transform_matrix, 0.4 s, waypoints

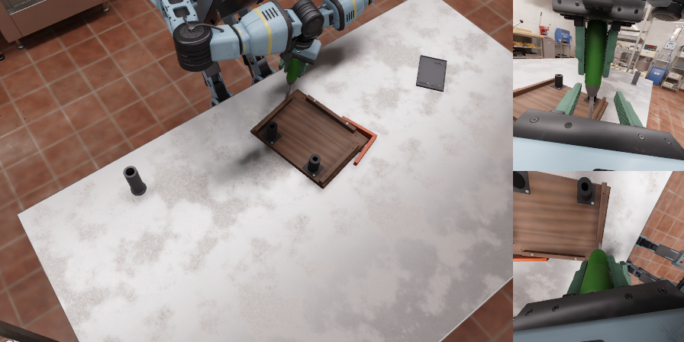R 452 -64 946, -6 -7 -100, -84 -53 9, 33. L 419 -41 913, 54 -84 -1, -84 -54 -4, 60. Base. Camera 1117 -696 1961, -39 29 -88, 59 81 1
right matrix: 0.537 -0.841 -0.062 0.452 -0.843 -0.533 -0.068 -0.064 0.024 0.089 -0.996 0.946; gripper: 0.033
left matrix: -0.024 -0.841 0.541 0.419 -0.030 -0.541 -0.841 -0.041 0.999 -0.036 -0.012 0.913; gripper: 0.060
base: 0.000 0.000 0.000

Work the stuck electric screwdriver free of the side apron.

right matrix: 0.537 -0.842 -0.057 0.452 -0.843 -0.533 -0.072 -0.064 0.030 0.087 -0.996 0.946; gripper: 0.024
left matrix: -0.024 -0.841 0.541 0.419 -0.029 -0.541 -0.841 -0.041 0.999 -0.036 -0.012 0.913
